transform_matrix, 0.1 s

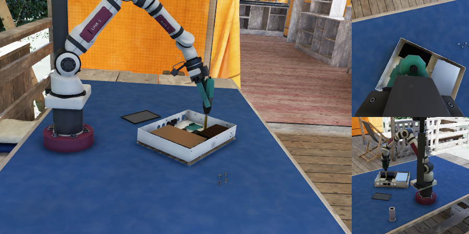R 499 95 147, 43 -17 -89, -35 -94 1, 34. Camera 283 -1167 557, 7 93 -35, 100 -5 8
matrix: 0.832 -0.352 0.429 0.499 -0.308 -0.936 -0.170 0.095 0.461 0.009 -0.887 0.147; gripper: 0.034

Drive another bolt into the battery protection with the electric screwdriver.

matrix: 0.832 -0.354 0.428 0.499 -0.310 -0.935 -0.171 0.094 0.461 0.010 -0.887 0.146; gripper: 0.000
